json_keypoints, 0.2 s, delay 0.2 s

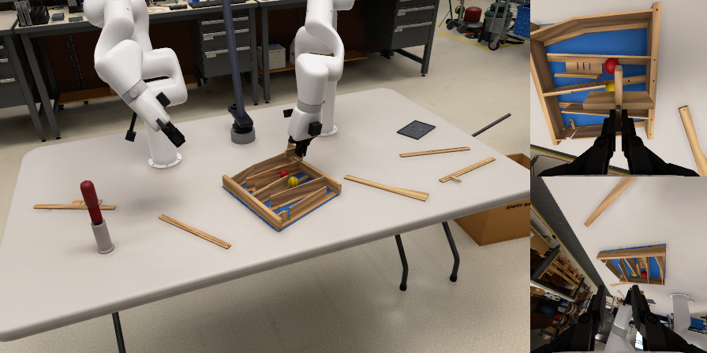R 420 -309 272, 26 52 -81, -97 9 -24, 35. L 424 78 152, -13 -11 -99, -24 97 -8, 7. Camera 1566 -414 833, -81 26 -53, 33 94 -4
{"right": {"points": [389.0, -371.9, 370.1, 446.2, -312.0, 279.0, 393.2, -306.8, 265.7]}, "left": {"points": [439.2, 91.4, 269.9, 420.6, 91.2, 150.6, 426.9, 65.4, 152.6]}}

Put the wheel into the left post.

{"right": {"points": [364.8, -450.2, 346.5, 420.7, -406.2, 246.0, 367.5, -398.2, 234.9]}, "left": {"points": [414.7, 85.5, 235.6, 413.5, 95.3, 115.6, 413.4, 75.3, 115.7]}}
